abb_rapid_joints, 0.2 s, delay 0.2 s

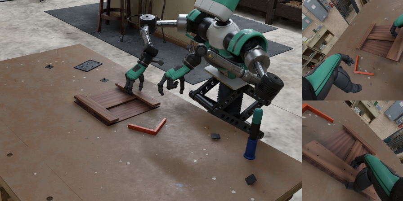R joints 100 38 -94 108 51 -68 64, 564 -41 793, 0 -2 -100, 97 25 -1, 46, tips 15 13 124, 24 74 125, 7 74 126, -10 43 56, -21 41 51. L joints 71 69 -36 116 73 -80 24, 542 272 934, 1 0 -100, -97 26 -1, 72, tips 15 -3 125, 24 -90 126, 6 -90 125, -10 -40 66, -22 -39 60. Torso joints 140. Base. Camera 1385 1604 1714, -43 -77 -47, -89 46 5
T_ROB_R: MoveAbsJ [100.4,37.7,-93.5,108.4,50.9,-67.5,64.3], vmax, fine, tool0;
T_ROB_R: g_MoveTo 45.5;
T_ROB_R: Set_thumb [15.3,13.4,124.4];
T_ROB_R: Set_index [24.0,74.2,125.3];
T_ROB_R: Set_middle [6.7,73.7,125.8];
T_ROB_R: Set_ring [-10.1,42.8,56.0];
T_ROB_R: Set_little [-21.4,41.5,51.2];
T_ROB_L: MoveAbsJ [70.6,69.1,-35.7,116.1,72.8,-80.0,23.8], vmax, fine, tool0;
T_ROB_L: g_MoveTo 71.6;
T_ROB_L: Set_thumb [14.9,-3.2,124.6];
T_ROB_L: Set_index [23.6,-89.8,125.7];
T_ROB_L: Set_middle [6.2,-90.0,125.3];
T_ROB_L: Set_ring [-9.6,-40.1,66.1];
T_ROB_L: Set_little [-21.5,-39.3,59.8];
Set_torso [139.6];
Set_base [0.0,0.0,0.0];

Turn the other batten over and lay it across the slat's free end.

T_ROB_R: MoveAbsJ [100.3,37.6,-93.6,108.2,51.1,-67.6,64.2], vmax, fine, tool0;
T_ROB_R: g_MoveTo 52.7;
T_ROB_R: Set_thumb [15.4,10.0,124.4];
T_ROB_R: Set_index [24.1,79.1,125.2];
T_ROB_R: Set_middle [6.6,78.6,125.6];
T_ROB_R: Set_ring [-10.6,42.3,56.4];
T_ROB_R: Set_little [-20.8,40.6,51.5];
T_ROB_L: MoveAbsJ [70.7,69.1,-35.7,116.0,72.8,-80.0,23.8], vmax, fine, tool0;
T_ROB_L: g_MoveTo 71.5;
T_ROB_L: Set_thumb [14.9,-3.0,124.6];
T_ROB_L: Set_index [23.6,-90.5,125.7];
T_ROB_L: Set_middle [6.3,-90.8,125.3];
T_ROB_L: Set_ring [-9.7,-40.1,66.2];
T_ROB_L: Set_little [-21.3,-39.1,59.3];
Set_base [0.0,0.1,0.0];
